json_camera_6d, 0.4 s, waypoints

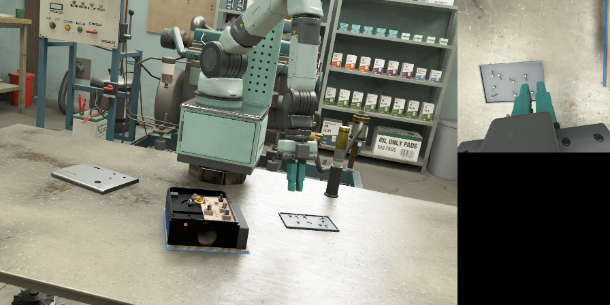R 177 91 1295, -5 100 4, -97 -4 -25, 11. Camera 501, 14 -96 -26
{"arm": {"position": [0.177, 0.091, 1.295], "rotation": [0.249, 0.048, -0.967, -0.967, -0.036, -0.251], "gripper": 0.011}}

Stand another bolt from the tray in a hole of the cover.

{"arm": {"position": [0.218, 0.150, 1.348], "rotation": [0.486, -0.173, -0.857, -0.869, 0.013, -0.495], "gripper": 0.012}}
